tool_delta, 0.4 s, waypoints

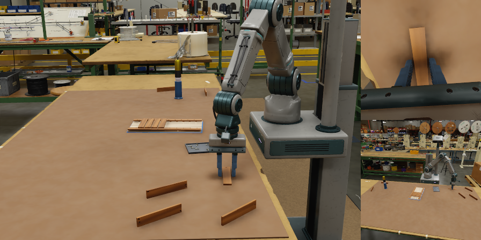R 136 532 1210, 0 100 0, -100 0 8, 31. Base. Camera 547, -1 28 96, 100 2 0

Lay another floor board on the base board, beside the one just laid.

R500499500500500500499
